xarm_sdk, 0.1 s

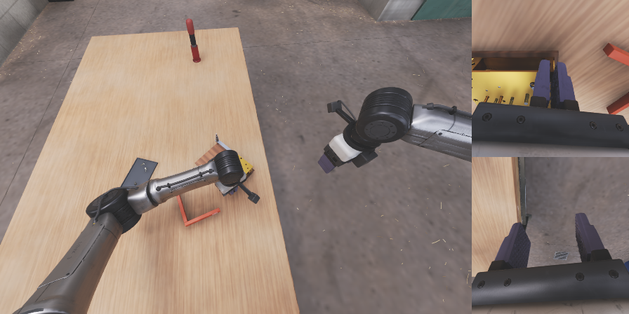R 450 -251 275, 0 0 -100, 46 -89 0, 60. L 439 26 56, -2 -2 -100, -63 78 0, 6. Base. Head 2 62. Camera 224 2 703, 47 2 -88, 3 -100 0
right.set_servo_cartesian([450.4, -250.7, 275.5, -179.8, 0.0, 27.3])
right.set_gripper_position(541)
left.set_servo_cartesian([438.7, 26.0, 56.5, -179.9, -1.9, -140.9])
left.set_gripper_position(58)
base.move(0.0, 0.0, 0.0)
head.move(2.0, 62.1)

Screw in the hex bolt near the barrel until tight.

right.set_servo_cartesian([450.6, -250.8, 275.9, -179.7, 0.0, 27.3])
left.set_servo_cartesian([436.6, 30.8, 57.5, -179.9, -1.9, -167.9])
left.set_gripper_position(52)
head.move(1.8, 62.0)
